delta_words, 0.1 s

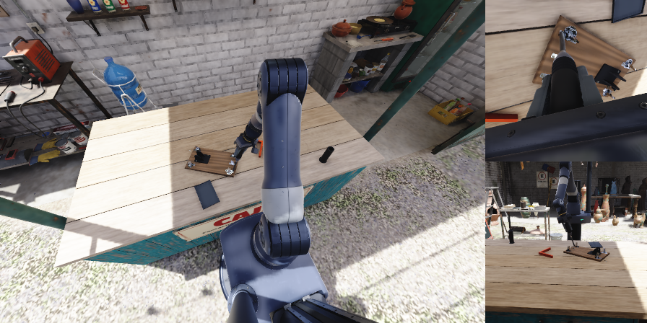R -19 685 528, -38 92 -1, -77 -33 -54, 32. Base. Camera 1604, 0 82 57, 100 0 0

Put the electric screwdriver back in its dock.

R right 7 down 4 away 5 tipnear 2 tipleft 3 close 32 B500500500
